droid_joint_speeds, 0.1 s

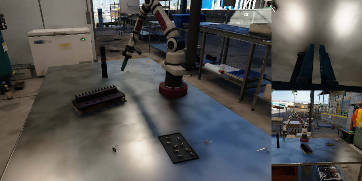R joints 68 35 113 39 30 -115, 233 -358 71, 38 -7 -92, 6 100 -5, 12. Camera 518 965 480, -25 -88 -40, -96 29 -2

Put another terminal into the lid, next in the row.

[0.49, 0.36, -0.70, -0.51, 0.71, -0.90, 0.85]
